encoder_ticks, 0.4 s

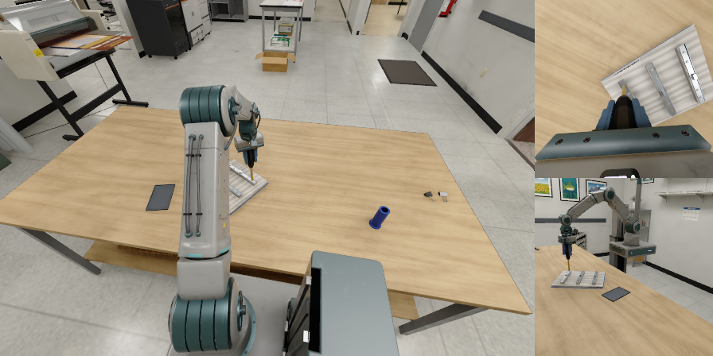R joints 78 46 -9 80 7 55 -30, 128 -596 163, -2 2 -100, 84 54 0, 29. Torso joints 533. Base. Head -80 47. Camera -63 72 784, 12 -67 -73, -98 -17 0
2930,2574,1942,2957,2128,2679,1701,29,533,0,0,2048,1138,2580

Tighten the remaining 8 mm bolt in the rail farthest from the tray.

2930,2579,1942,2958,2130,2674,1706,19,532,0,0,2048,1139,2580
